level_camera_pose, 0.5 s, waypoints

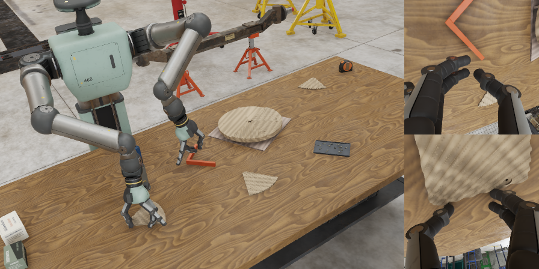R -337 1019 1042, 2 93 -38, 97 -10 -21, 57, tips 0 -38 145, 23 37 147, 0 36 147, -23 102 129. L -124 927 1359, 28 95 14, 85 -31 42, 6, tips 0 13 145, 23 -11 146, 0 -11 146, -23 -100 131. Base. Camera 1801, -6 53 84, 99 11 0
R416755510502593462597490479057t500500500i500500500m500500500r500500500 L469732590528595514585469542006t500500500i500500500m500500500r500500500 B500500500

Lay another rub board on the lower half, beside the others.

R412746510498594465599496486044t500508500i500492500m500493500 L464734580527595515583469546006r500498498
